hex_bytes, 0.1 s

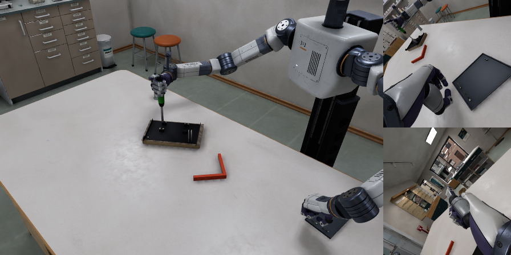R -109 601 1109, 46 -5 -89, -89 -4 -46, 0, tips 54 100 78, 23 34 62, 6 29 63, -11 31 69, -28 41 75. L 404 810 600, 0 100 0, 46 0 -89, 0, tips 18 -36 106, 18 -58 108, 6 -44 74, -10 -40 66, -22 -39 60. Base. Camera 856, 0 59 81, 100 0 0

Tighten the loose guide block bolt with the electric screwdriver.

800803805800800800FFF800800800800800800800800800800800800800800800800800800800800800FFF800800800800800800800800800800800800800800800800800800
